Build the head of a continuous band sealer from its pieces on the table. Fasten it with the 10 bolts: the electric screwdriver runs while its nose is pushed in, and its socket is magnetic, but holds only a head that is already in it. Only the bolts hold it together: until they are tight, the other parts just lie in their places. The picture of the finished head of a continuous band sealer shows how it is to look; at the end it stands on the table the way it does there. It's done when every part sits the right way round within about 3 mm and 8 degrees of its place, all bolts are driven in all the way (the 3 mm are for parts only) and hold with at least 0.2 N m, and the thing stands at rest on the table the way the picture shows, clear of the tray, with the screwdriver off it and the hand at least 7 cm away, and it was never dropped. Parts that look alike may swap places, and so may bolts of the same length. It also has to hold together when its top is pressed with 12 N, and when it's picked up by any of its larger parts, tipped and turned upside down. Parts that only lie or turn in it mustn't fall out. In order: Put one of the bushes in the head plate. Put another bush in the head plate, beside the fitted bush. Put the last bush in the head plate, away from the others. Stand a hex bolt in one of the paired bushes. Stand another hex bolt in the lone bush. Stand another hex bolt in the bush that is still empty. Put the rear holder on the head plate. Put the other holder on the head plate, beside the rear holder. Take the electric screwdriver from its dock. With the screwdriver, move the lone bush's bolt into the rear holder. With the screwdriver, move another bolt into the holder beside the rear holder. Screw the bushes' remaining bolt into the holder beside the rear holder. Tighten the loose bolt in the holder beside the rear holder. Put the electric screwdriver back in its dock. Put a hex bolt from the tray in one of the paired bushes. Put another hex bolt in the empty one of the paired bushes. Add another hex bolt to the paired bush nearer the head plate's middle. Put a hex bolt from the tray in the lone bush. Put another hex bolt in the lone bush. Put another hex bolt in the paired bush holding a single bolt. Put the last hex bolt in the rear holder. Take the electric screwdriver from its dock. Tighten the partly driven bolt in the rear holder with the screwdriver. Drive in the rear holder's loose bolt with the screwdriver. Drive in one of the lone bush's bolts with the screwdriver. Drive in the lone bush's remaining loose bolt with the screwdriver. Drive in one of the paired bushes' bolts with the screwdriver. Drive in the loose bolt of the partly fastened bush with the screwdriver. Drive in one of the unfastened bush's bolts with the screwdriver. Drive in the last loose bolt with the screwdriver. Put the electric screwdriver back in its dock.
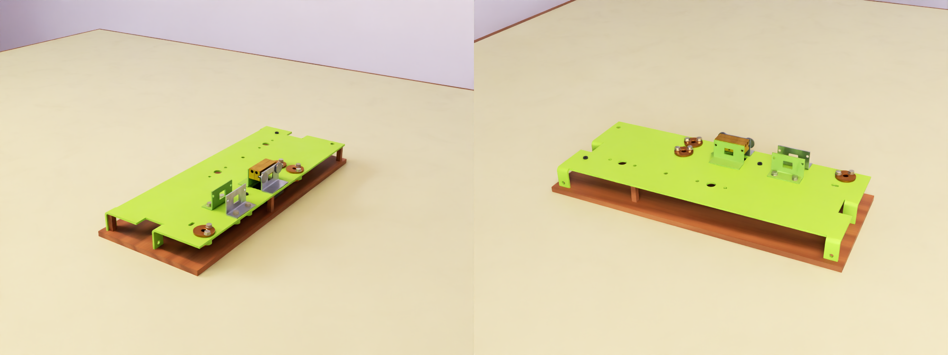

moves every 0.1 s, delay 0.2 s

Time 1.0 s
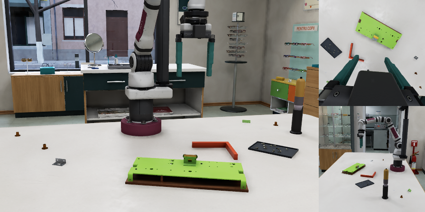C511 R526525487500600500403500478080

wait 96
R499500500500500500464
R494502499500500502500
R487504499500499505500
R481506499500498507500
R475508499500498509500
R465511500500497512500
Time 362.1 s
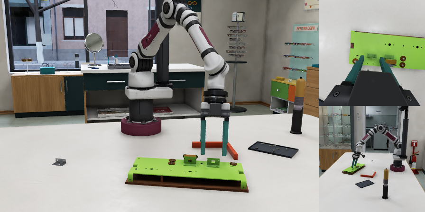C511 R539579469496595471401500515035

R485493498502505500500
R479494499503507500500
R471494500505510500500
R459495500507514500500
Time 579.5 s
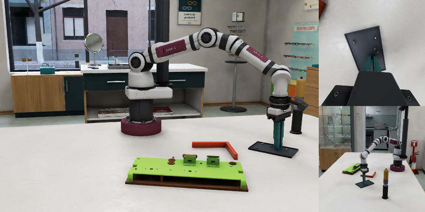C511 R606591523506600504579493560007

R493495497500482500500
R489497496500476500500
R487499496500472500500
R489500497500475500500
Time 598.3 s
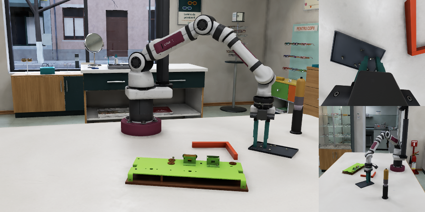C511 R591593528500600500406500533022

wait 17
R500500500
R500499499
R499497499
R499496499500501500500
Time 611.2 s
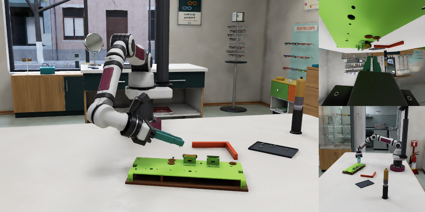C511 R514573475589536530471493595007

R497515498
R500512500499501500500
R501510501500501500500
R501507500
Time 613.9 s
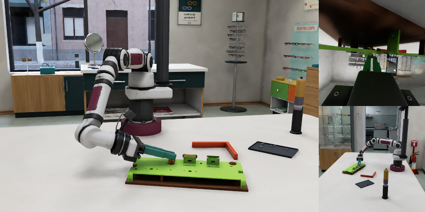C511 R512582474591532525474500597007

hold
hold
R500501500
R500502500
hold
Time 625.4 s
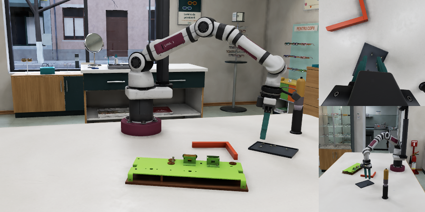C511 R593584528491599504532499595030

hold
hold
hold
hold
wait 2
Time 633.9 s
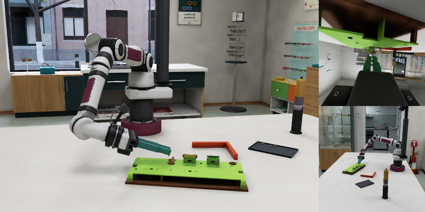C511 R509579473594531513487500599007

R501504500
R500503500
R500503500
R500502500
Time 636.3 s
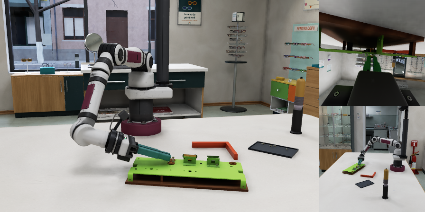C511 R508583473594532513487500599007

R501501500
hold
R501502500
R501503500
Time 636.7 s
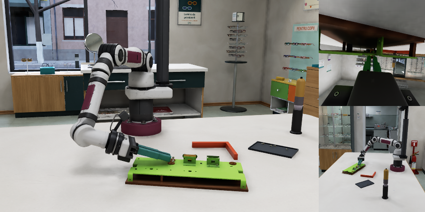C511 R509583473594532513487500599007

R500500500
hold
hold
hold
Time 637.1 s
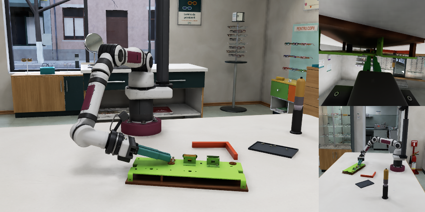C511 R509583472594532513487500599007

hold
hold
hold
hold
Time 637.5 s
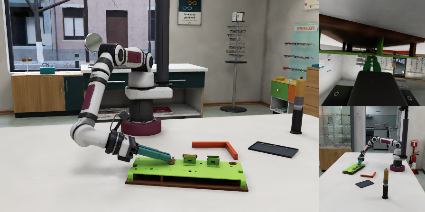C511 R509583473594532513487500599007

hold
R500501501
hold
hold
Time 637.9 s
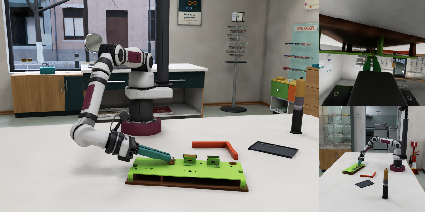C511 R509583473594532513487500599007

hold
R500500499
hold
hold
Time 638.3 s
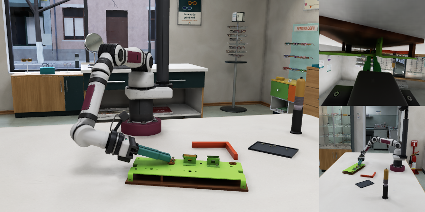C511 R509583473594532513487500599007

R501500500
hold
hold
R500500501
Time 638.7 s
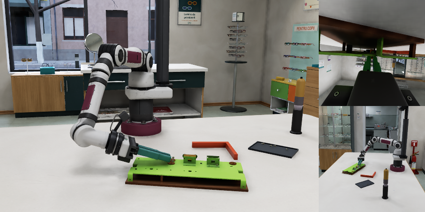C511 R509583473594532513487500599007

hold
R500501500
R500501499
hold
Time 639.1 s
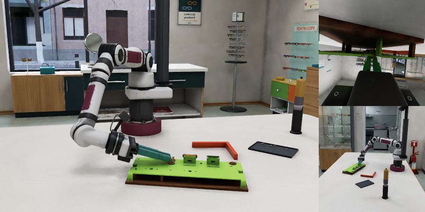C511 R509584473594532513487500599007

hold
hold
hold
hold
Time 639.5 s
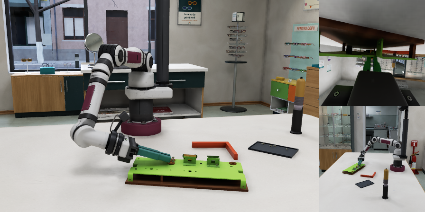C511 R509584473594532513487500599007

hold
hold
hold
R499501500
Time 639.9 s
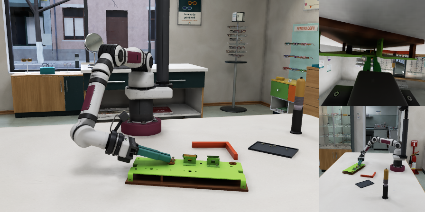C511 R509584473594532513487500599007

hold
R500502500
hold
R500501500
hold
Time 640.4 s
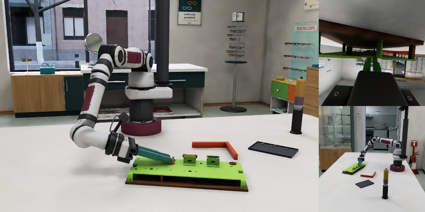C511 R508584473594532513487500599007

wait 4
R500500500499500500514
R500501500499500500505
hold
hold
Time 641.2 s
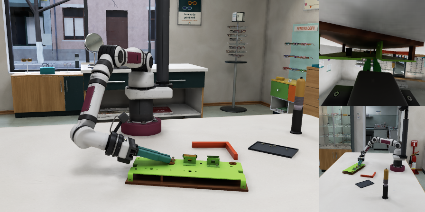C511 R509584473594532513486500599019

hold
hold
hold
hold
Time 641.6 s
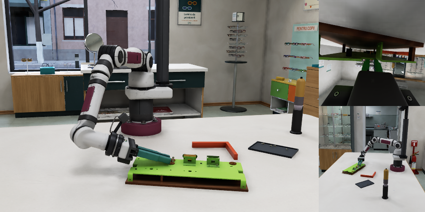C511 R509585473594532513486500599012

hold
hold
hold
hold
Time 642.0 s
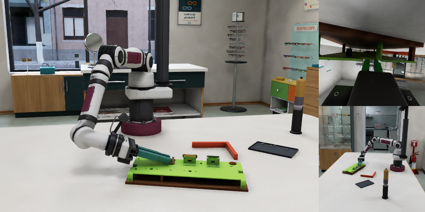C511 R509585473594532513486501599012

hold
hold
hold
hold
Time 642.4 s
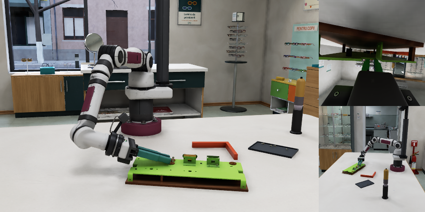C511 R509585473594532513486501599012

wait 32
R500499499
hold
R500498500
R500497500
R500496500
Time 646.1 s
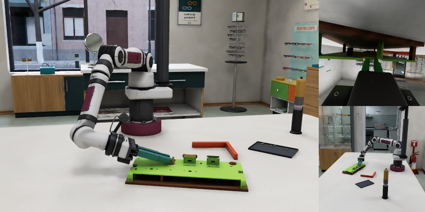C511 R509584472594532513486500599012

R500495500
R500491501
R501486501
R506483503495496501500
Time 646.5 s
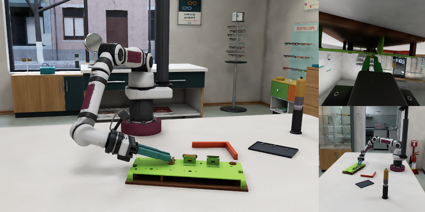C511 R509582473594532513487501599012

R514484507488489502500
R521488511481483503500
R526493514477479503500
R528497516476477502518
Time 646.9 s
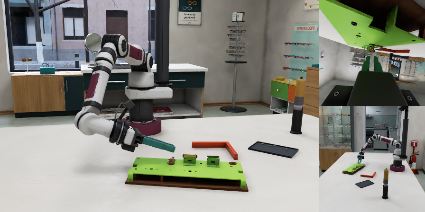C511 R514576475591537519474515595012

R528499516476477501500
R526499516477476500500
R525500516477475500500
R524501515477475499500
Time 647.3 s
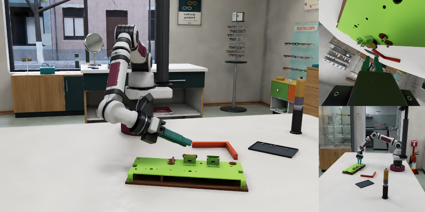C511 R525575482581548533445544571028

R523500515478475498500
R523500516479475497500
R524499517480474496500
R524500516480473496500
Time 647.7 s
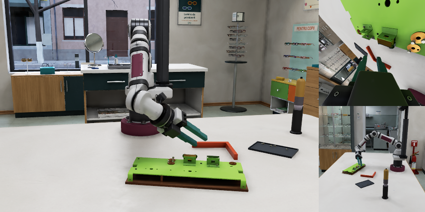C511 R534575487570558542429561535030

R524501515481473496500
R524502514482473495500
R523501514482473494500
R523501514482473493500
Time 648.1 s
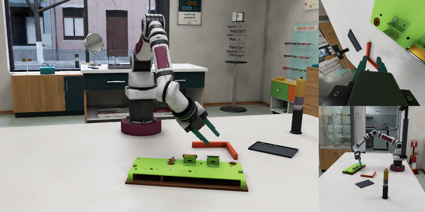C511 R545575494554568549429569482030

R522502515483472493500
R522502516484472493500
R521501516485472493500
R521501516485471493500
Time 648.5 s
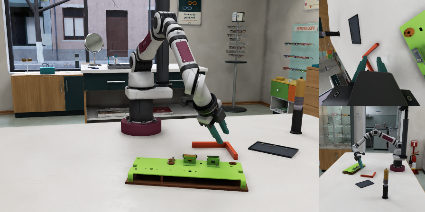C511 R555576501540576551452565440030

R521502516486471493500
R521502517486471492500
R521502517487471492500
R521502517487470492500
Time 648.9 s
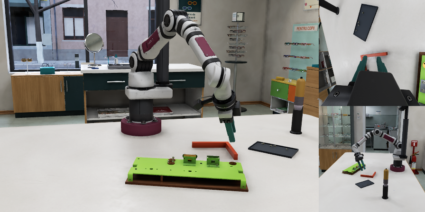C511 R563577507529582549485554417030

R521502517488470492500
R521502518489470492500
R521502518489470492500
R520503517489470492500
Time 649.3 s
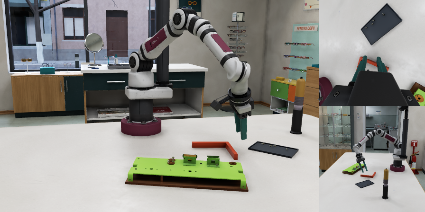C511 R573578515517589543534535413030

R520504517490470492500
R520504517490469492500
R521502519491469492500
R521501520491469493500
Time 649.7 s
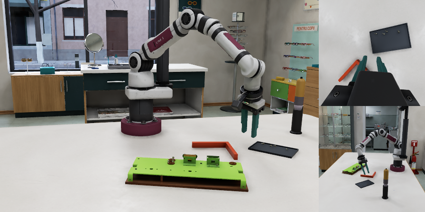C511 R581579522510593535572518433030

R522502521491469493500
R521503520491469493500
R520503519492470493500
R516503517494473494500
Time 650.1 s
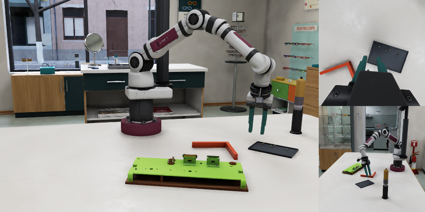C511 R590580531505597526596503471030

R513504514495479495500
R509506510496485496500
R506508506498490498500
R505508503499494499500
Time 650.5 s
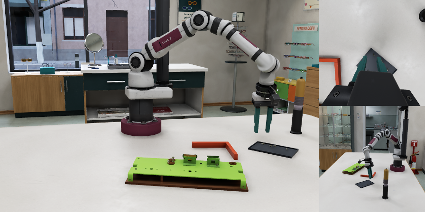C511 R595582537504598519600495503030

R503508503499497499500
R502506502
hold
hold
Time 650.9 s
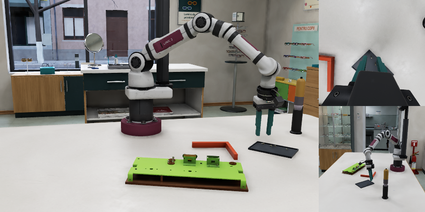C511 R597585538504598518599494509030

hold
hold
R500500500500499500500
hold
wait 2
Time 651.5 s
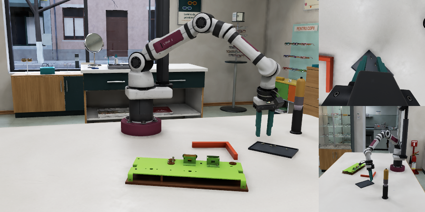C511 R597585538504598518599494510030

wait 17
R500501500500500500483
R500504500
R500508500
R500511500
R500511499
R500509499
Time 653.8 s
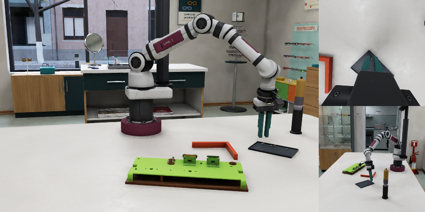C511 R597588538504598518599494510013

R500507499
R500506499
R501505500
R501504500
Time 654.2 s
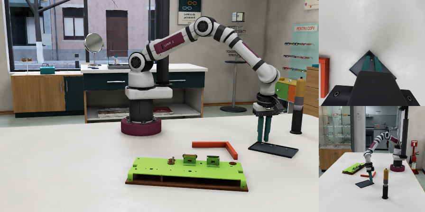C511 R597591538504598518599494510013

hold
R500502500
hold
R500502501
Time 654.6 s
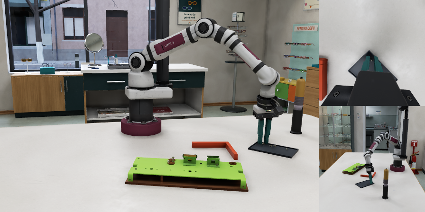C511 R597593538504598518599494510013

R500501501500500500488
hold
hold
hold
hold
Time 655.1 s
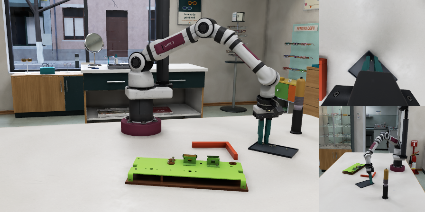C511 R597593538505598518599493510007

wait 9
R499501500
R499499500
R499498499500501500500
R499497498500502500500
R499495497500502500500
R499493494500505500500
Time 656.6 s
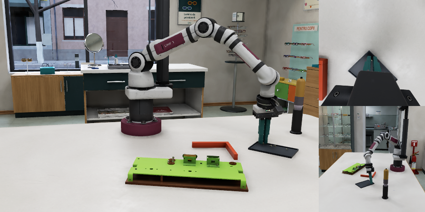C511 R597592538505598518599493509007

R498493489500509500500
R496495485500513500500
R495497481500516500500
R496499483500515500500
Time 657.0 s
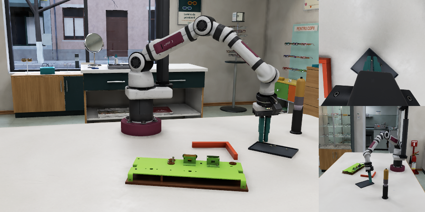C511 R596590534507598518600493499007

R497501486500512500500
R498504491499509500500
R499506493499506500500
R499506496500504500500
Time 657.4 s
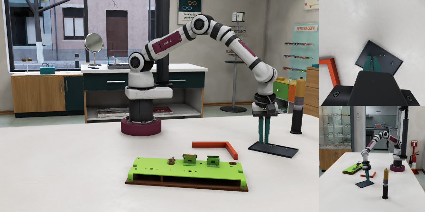C511 R595590528510598516598493480007

R499505498500503500500
R499504499
R500504500
hold
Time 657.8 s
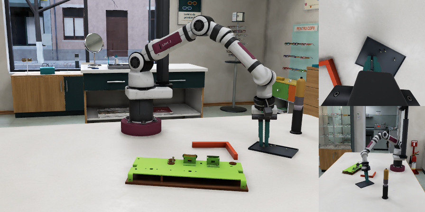C511 R594592526511598515596493474007

R501501499500501500500
R501501499
hold
hold
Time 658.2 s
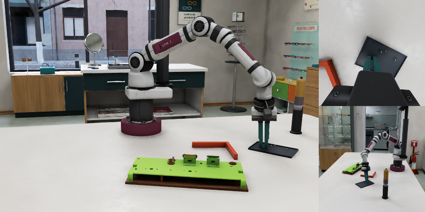C511 R594593526511598515596493473007

hold
hold
hold
R500501500500500500515
R500501500500500500508
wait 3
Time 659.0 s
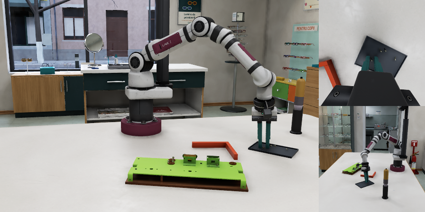C511 R594593526511598515596494473019

hold
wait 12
R500500500500500499515
R500499500
R500498500500499500500
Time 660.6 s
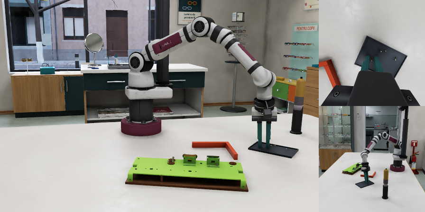C511 R594593526511598515596493473015

R500497500
R500496501500499501500
R499493500499498501500
R499490499499495501500
